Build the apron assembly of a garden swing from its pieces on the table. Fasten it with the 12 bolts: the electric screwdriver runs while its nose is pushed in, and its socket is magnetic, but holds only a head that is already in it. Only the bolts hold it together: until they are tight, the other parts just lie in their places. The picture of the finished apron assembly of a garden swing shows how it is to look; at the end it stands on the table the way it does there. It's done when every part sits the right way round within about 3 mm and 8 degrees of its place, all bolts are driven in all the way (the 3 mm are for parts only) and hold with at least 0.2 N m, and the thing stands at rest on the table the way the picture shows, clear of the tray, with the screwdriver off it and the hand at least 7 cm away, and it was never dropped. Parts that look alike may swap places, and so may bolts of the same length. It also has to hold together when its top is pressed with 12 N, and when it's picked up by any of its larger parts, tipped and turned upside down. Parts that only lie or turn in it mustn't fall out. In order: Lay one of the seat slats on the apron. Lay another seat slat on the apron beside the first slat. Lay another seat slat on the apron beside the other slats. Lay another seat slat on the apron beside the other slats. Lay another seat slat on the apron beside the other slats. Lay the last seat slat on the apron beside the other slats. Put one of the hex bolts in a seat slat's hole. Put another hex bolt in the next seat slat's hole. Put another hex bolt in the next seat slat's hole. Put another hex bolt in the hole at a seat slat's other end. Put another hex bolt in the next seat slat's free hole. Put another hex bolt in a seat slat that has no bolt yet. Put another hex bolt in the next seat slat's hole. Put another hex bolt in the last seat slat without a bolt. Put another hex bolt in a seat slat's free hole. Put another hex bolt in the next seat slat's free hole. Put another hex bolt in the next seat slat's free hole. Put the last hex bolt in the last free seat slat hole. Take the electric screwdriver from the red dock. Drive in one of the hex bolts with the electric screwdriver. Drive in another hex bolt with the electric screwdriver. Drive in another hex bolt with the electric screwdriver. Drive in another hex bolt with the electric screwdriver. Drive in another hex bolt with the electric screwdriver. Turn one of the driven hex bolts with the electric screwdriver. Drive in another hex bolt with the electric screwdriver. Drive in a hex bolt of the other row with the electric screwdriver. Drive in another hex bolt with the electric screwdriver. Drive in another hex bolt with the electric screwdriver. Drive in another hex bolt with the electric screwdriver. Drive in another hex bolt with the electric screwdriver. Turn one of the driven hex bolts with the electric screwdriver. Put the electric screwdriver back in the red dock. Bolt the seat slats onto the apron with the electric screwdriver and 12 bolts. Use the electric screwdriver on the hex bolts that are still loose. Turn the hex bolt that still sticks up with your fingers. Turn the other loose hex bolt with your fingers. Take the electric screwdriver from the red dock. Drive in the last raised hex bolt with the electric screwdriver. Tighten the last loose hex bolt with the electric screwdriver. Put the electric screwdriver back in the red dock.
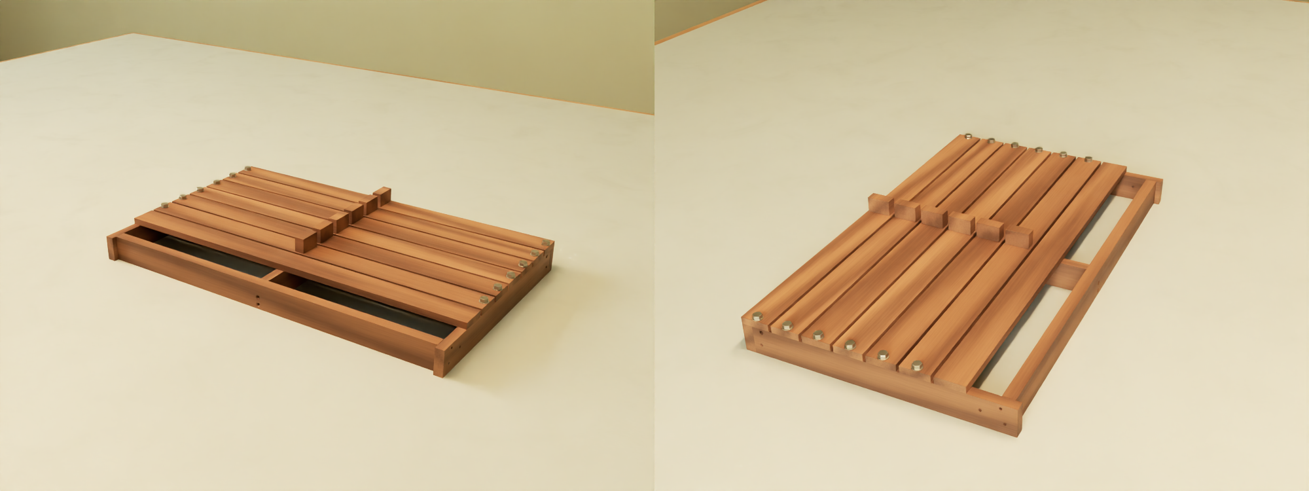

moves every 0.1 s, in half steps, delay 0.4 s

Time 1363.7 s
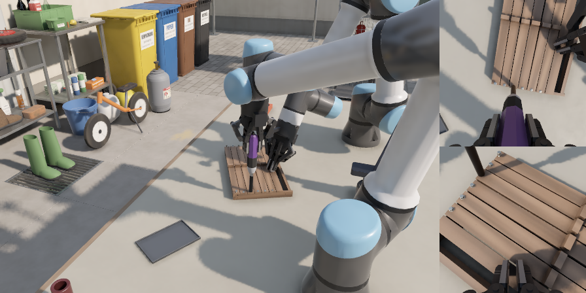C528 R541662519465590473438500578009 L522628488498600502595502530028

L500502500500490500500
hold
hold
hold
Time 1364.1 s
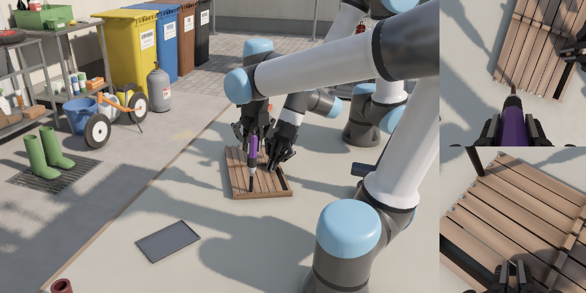C528 R541662519465590473438500578009 L522628488498600502590501544028

hold
hold
hold
hold
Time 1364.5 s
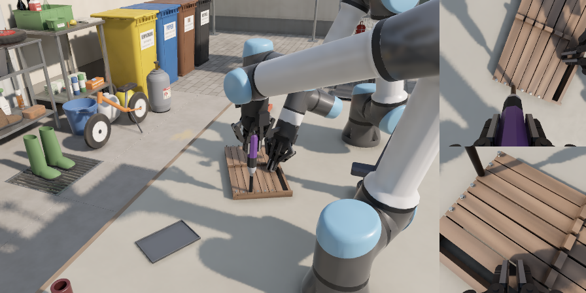C528 R541662519465590473438500578009 L522628488498600501589501545028

hold
hold
hold
hold
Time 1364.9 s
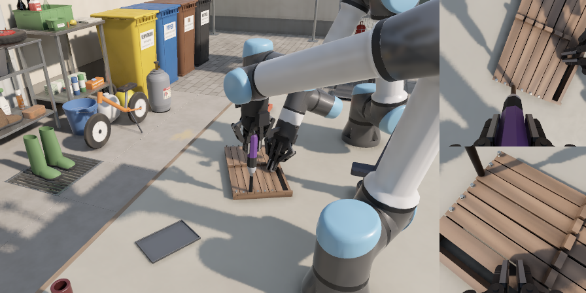C528 R541662519465590473438500578009 L522628488498600501589501545028

hold
hold
hold
hold
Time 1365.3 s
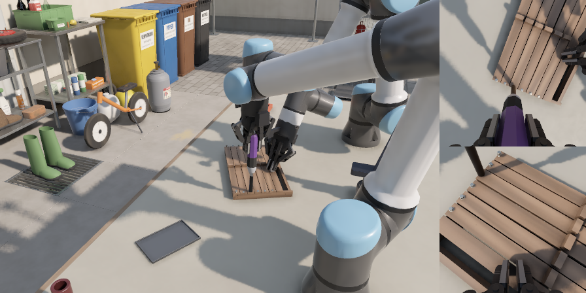C528 R541662519465590473438500578009 L522628488498600501589501545028

hold
hold
hold
hold
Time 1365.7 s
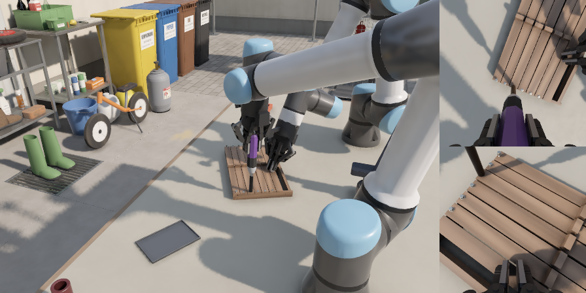C528 R541662519465590473438500578009 L522628488498600502589501545028

hold
hold
hold
hold
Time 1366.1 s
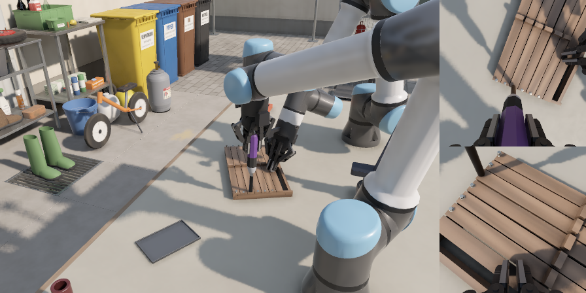C528 R541662519465590473438500578009 L522628488498600502589501545028

hold
hold
hold
hold
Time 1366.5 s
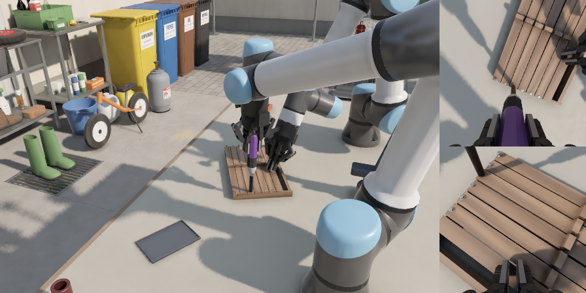C528 R541662519465590473438500578009 L522628488498600502589501545028

hold
hold
hold
hold
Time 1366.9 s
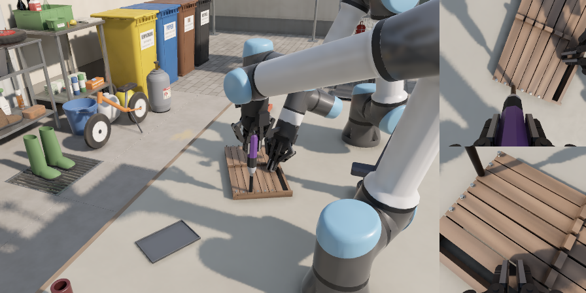C528 R541662519465590473438500578009 L522628488498600502589501545028

hold
hold
hold
hold
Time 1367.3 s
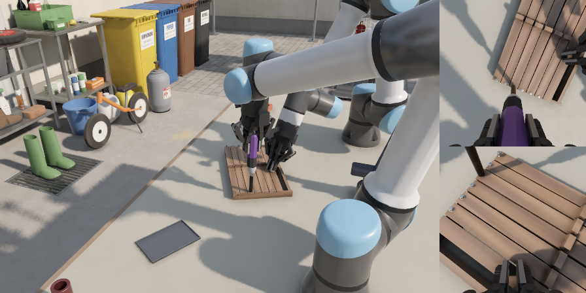C528 R541662519465590473438500578009 L522628488498600502589501545028

hold
hold
hold
hold
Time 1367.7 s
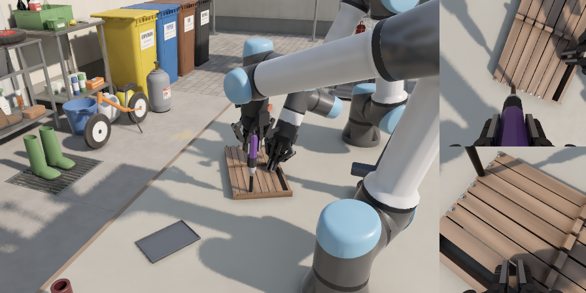C528 R541662519465590473438500578009 L522628488498600502589501545028

hold
hold
hold
hold
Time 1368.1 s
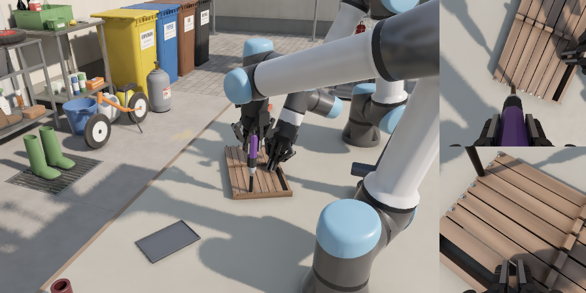C528 R541662519465590473438500578009 L522628488498600502589501545028

hold
hold
hold
hold
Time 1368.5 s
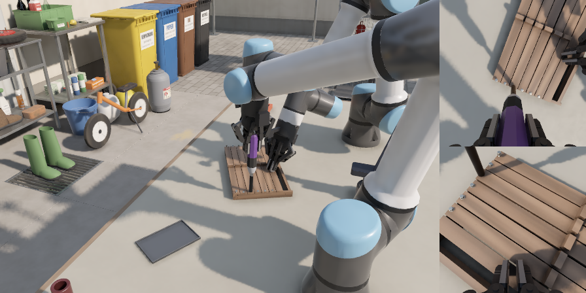C528 R541662519465590473438500578009 L522628488498600502589501545028

hold
hold
hold
hold
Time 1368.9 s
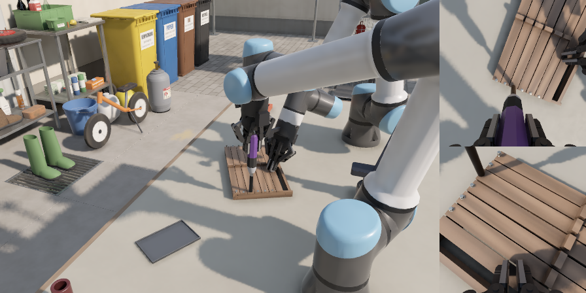C528 R541662519465590473438500578009 L522628488498600502589501545028

hold
hold
hold
hold
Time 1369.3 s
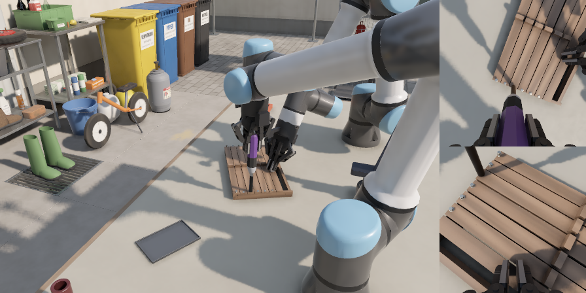C528 R541662519465590473438500578009 L522628488498600501589501545028

hold
hold
hold
hold
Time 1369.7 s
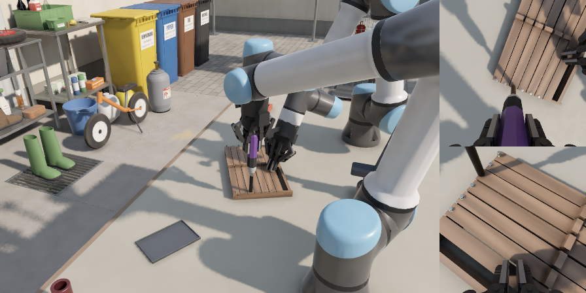C528 R541662519465590473438500578009 L522628488498600502589501545028

hold
hold
hold
hold
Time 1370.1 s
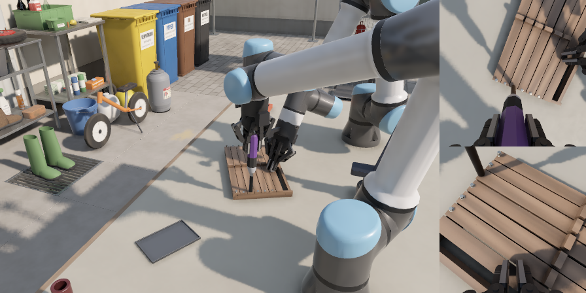C528 R541662519465590473438500578009 L522628488498600502589501545028

hold
hold
hold
hold
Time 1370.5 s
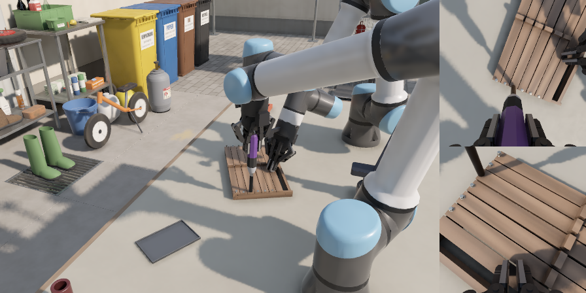C528 R541662519465590473438500578009 L522628488498600502589501545028

hold
hold
hold
hold
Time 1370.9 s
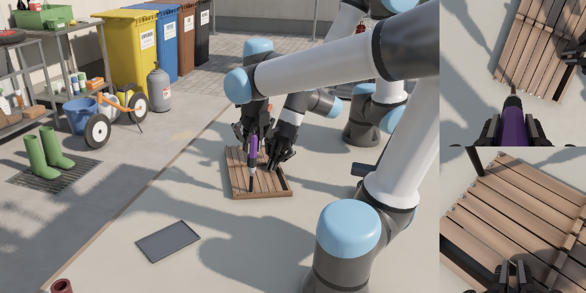C528 R541662519465590473438500578009 L522628488498600502589501545028

hold
hold
hold
hold
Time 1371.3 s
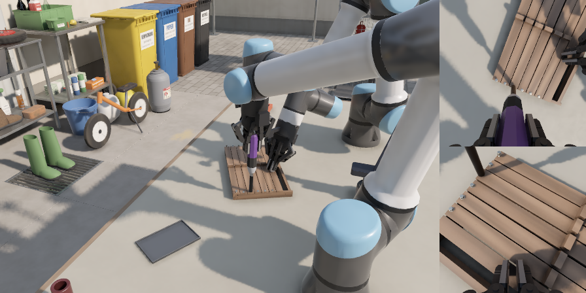C528 R541662519465590473438500578009 L522628488498600501589501545028

hold
hold
hold
hold
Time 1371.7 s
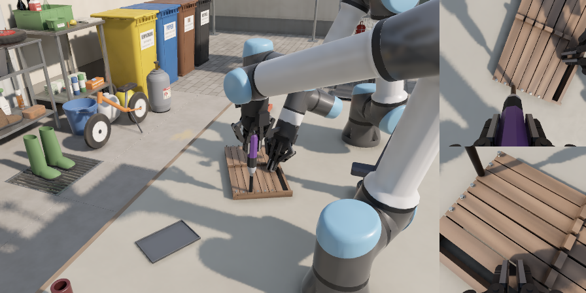C528 R541662519465590473438500578009 L522628488498600502589501545028

hold
hold
hold
hold
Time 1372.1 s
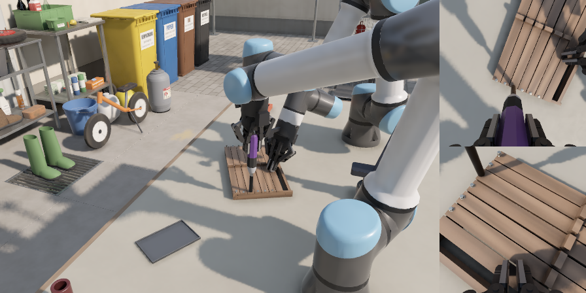C528 R541662519465590473438500578009 L522628488498600501589501545028

hold
hold
hold
hold
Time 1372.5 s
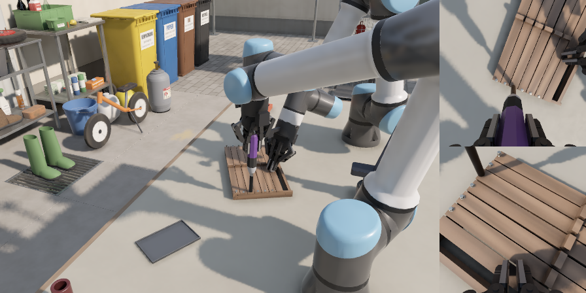C528 R541662519465590473438500578009 L522628488498600502589501545028

hold
hold
hold
hold
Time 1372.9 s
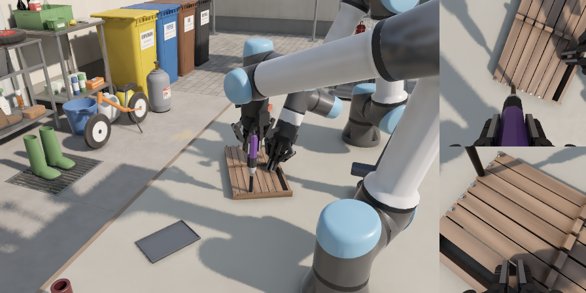C528 R541662519465590473438500578009 L522628488498600502589501545028

hold
L500498500
L501478497
L500454496
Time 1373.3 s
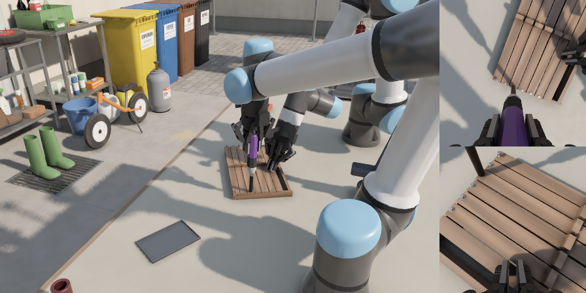C528 R541662519465590473438500578009 L522628488498600502589501545028

L492438498498508501500
L481438499497518499500
L470460496499528498500
L463488491499534498500
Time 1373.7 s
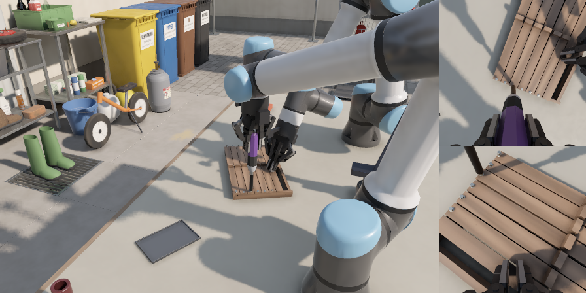C528 R541662519465590473438500578009 L522623487498600502589501545028

L458506491499536498500
L459512493500534500500
L475522496498522501500
L490532499499512503500
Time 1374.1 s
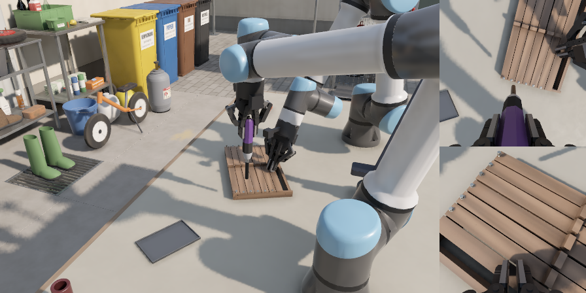C528 R541662519465590473438500578009 L517615486499600501596501527028

L498522501
hold
L500498500
hold
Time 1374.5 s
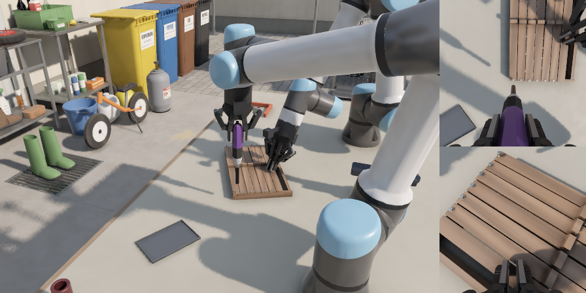C528 R541662519465590473438500578009 L511620485499600501600501509028

hold
hold
hold
hold
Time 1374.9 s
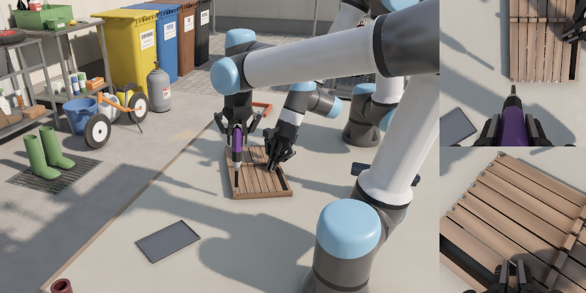C528 R541662519465590473438500578009 L511621485498600501600502509028

hold
hold
hold
hold
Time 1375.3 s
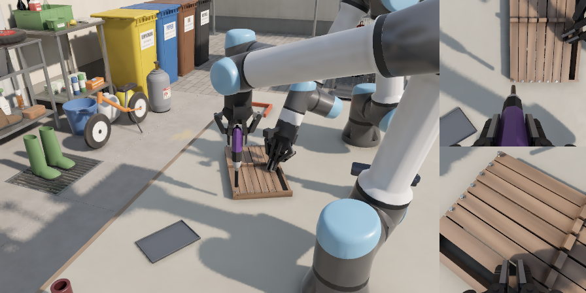C528 R541662519465590473438500578009 L511621485498600501600502509028

hold
hold
hold
hold
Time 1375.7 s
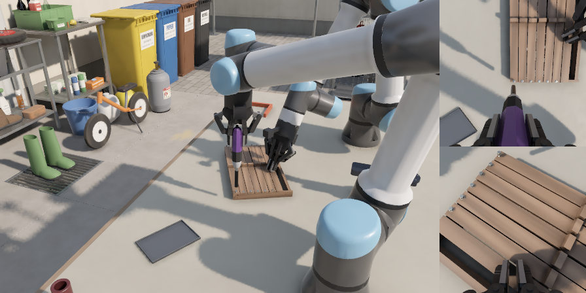C528 R541662519465590473438500578009 L511621485498600501600502509028

hold
hold
hold
hold
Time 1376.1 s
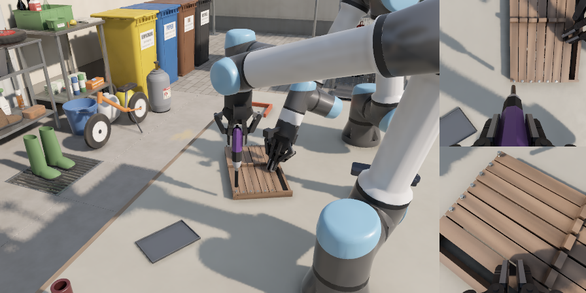C528 R541662519465590473438500578009 L511621485498600501600502509028

hold
hold
hold
hold
